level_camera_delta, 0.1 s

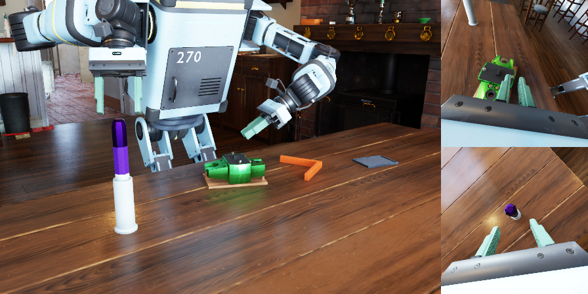R -208 154 830, 4 91 -40, -99 0 -12, 64. L 75 285 1135, -79 57 -23, -28 0 96, 16. Base. Camera 405, 0 28 96, 100 0 0

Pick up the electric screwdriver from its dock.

R502498496498495499500 L500500500 B500500500
